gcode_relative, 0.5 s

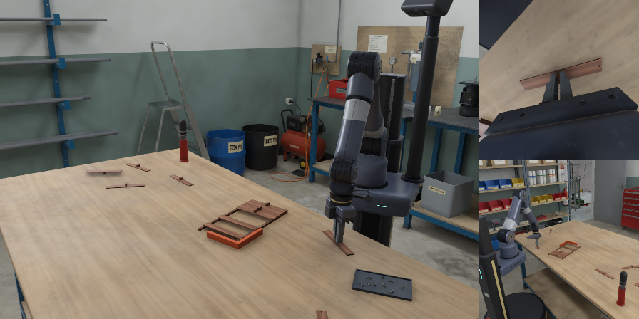R 451 11 18, 0 0 -100, 70 71 0, 7. Base. Camera 1669 334 660, -83 -47 -30, -49 87 0

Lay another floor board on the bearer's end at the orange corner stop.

G91 G1 X4.4 Y-12.2 Z44.2 A-0.1 B0.1 C-8.0 S4.1
